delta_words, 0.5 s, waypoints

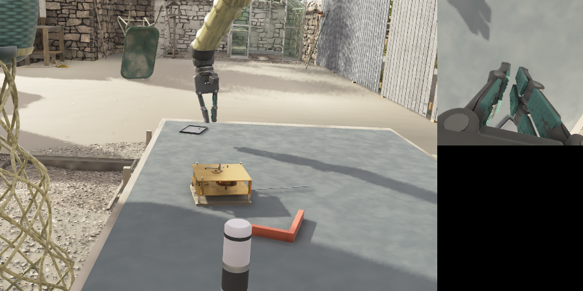R -14 338 1636, 16 98 -15, -98 14 -15, 12. Camera 428, 1 26 97, 100 -5 0

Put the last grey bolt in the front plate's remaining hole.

R left 41 down 43 away 196 tipaway 16 cw 13 tipleft 2
